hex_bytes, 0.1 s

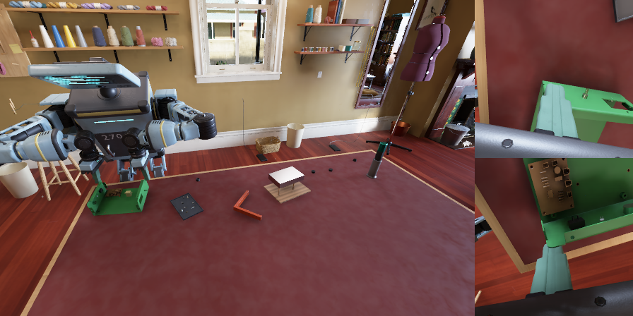R -647 595 800, -7 100 0, 11 1 -99, 0. L -426 593 824, 8 100 1, 13 0 -99, 0. Base. Camera 688, 0 51 86, 100 0 0

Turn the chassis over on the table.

7E88007FF7F580E7A8FFC7F17B97F980A7FC7A6FF7800800800
